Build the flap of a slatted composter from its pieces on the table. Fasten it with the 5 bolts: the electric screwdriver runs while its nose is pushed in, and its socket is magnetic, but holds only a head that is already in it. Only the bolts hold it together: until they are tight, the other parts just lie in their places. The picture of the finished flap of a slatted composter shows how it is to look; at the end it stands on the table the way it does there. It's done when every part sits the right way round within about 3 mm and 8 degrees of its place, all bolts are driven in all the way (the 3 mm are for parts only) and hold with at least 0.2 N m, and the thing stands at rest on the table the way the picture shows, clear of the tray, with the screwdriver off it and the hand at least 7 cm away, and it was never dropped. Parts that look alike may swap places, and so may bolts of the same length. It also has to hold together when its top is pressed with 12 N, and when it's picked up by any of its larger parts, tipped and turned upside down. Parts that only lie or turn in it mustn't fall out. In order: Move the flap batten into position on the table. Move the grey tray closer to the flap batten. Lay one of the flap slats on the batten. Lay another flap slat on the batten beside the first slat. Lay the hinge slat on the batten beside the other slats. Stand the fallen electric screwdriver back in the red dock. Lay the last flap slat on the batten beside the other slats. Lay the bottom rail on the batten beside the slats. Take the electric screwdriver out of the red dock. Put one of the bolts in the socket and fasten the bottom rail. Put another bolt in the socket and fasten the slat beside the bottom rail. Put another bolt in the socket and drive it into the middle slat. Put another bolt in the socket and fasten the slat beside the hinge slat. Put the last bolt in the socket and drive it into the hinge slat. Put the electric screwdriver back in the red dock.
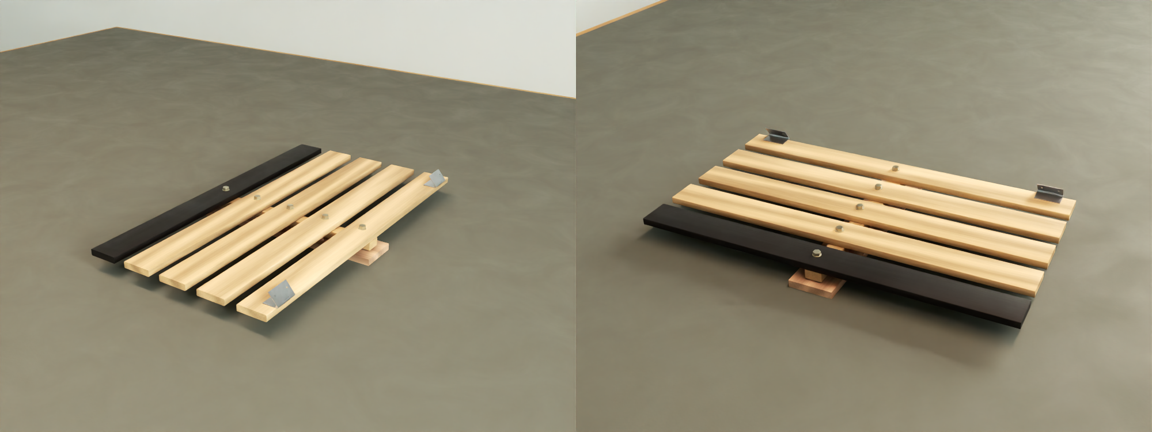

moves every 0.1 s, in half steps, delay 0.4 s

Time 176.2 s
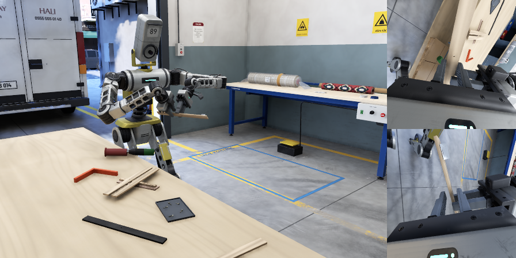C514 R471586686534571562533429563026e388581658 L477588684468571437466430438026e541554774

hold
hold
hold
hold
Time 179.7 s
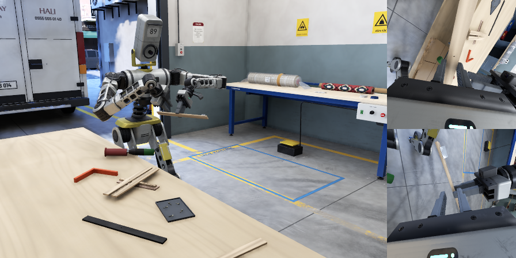C514 R467579679540572556542431559026e384577656 L477589683469572438466430437026e541554774

R484496485494582513500 L498554470534486489500
R483494486497582513500 L500558472537486489500e459490420
R480494486501584514500 L498558470539486488500
R478494489503584515500 L497556469537484486500
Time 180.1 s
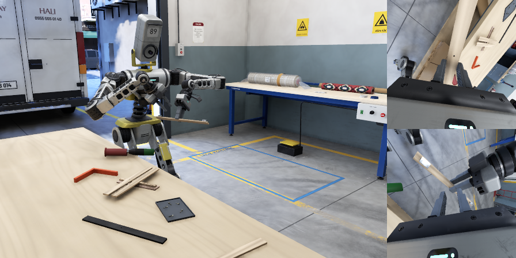C514 R464578677555578530569437535026e375575655 L477596679476582448467443425026e538553765

R475494490504584514500e540458486 L496554471536486488500
R474496491506584512500e532430482 L496550473533486488500
R472496490508584512500e528410482 L496542479529488490500
R471494494511584512500e529404487 L497534482522490492500
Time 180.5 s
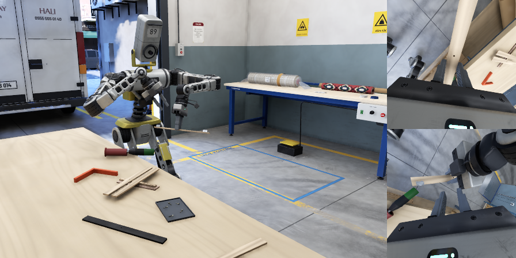C514 R461577674555584494583445489026e374571653 L477608673488595471472468409026e529552748

R470494496512584510500e527406496 L500526484515494494500
R471494497511584509500e519406502 L499516489511496496500
R471496497513584506500e512408507 L499510494
R472496500515584504500e506414512
